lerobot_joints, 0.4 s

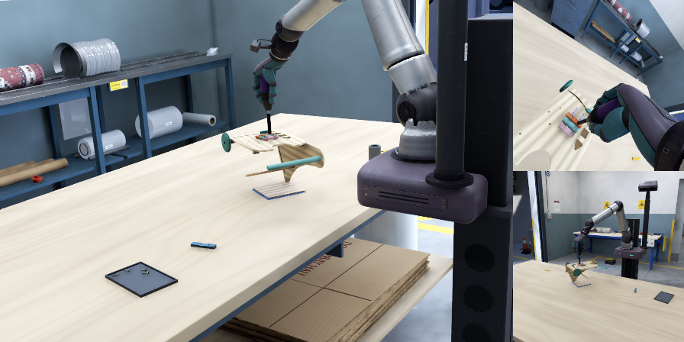R joints 15 28 -7 87 9 28 -10, 627 -186 283, 0 -2 -100, 96 -29 0, 26, tips 14 25 124, 21 66 125, 4 66 125, -12 61 122, -28 62 109. Torso joints 675. Base. Camera -511 1321 622, 60 -75 -28, -79 -60 -6
{"j1.pos": 15.0, "j2.pos": 28.4, "j3.pos": -6.8, "j4.pos": 86.9, "j5.pos": 8.8, "j6.pos": 27.6, "j7.pos": -9.8, "grip.pos": 27, "thumb_x.pos": 14.3, "thumb_y.pos": 25.2, "thumb_z.pos": 124.0, "index_x.pos": 20.6, "index_y.pos": 65.8, "index_z.pos": 125.3, "middle_x.pos": 3.5, "middle_y.pos": 66.1, "middle_z.pos": 124.9, "ring_x.pos": -12.5, "ring_y.pos": 60.8, "ring_z.pos": 121.9, "little_x.pos": -27.5, "little_y.pos": 62.4, "little_z.pos": 109.3, "t1.pos": 674.8, "forward.pos": 0.0, "left.pos": 0.0, "turn_left.pos": 0.0}

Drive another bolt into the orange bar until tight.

{"j1.pos": 15.0, "j2.pos": 28.6, "j3.pos": -6.7, "j4.pos": 87.1, "j5.pos": 8.8, "j6.pos": 27.2, "j7.pos": -9.9, "grip.pos": 11, "thumb_x.pos": 17.7, "thumb_y.pos": 59.1, "thumb_z.pos": 111.1, "index_x.pos": 19.9, "index_y.pos": 46.8, "index_z.pos": 119.1, "middle_x.pos": 4.7, "middle_y.pos": 55.1, "middle_z.pos": 120.9, "ring_x.pos": -12.5, "ring_y.pos": 60.8, "ring_z.pos": 122.0, "little_x.pos": -27.5, "little_y.pos": 62.3, "little_z.pos": 109.3, "t1.pos": 674.6, "forward.pos": 0.0, "left.pos": 0.0, "turn_left.pos": 0.0}
